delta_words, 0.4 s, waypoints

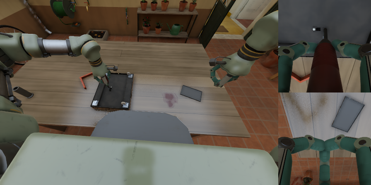R 362 348 273, 0 100 0, 57 0 82, 0, tips 0 -7 132, 6 3 131, -6 4 131. L -215 470 381, 1 100 1, 46 0 -89, 25, tips 0 22 145, 13 -13 144, -20 -6 144. Base. Camera 1366, 0 85 53, 100 0 0

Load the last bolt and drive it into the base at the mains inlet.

R right 0t500504498i495498496m506497496 L left 1 up 9 cw 1 close 15t501478488i480521482m526509485
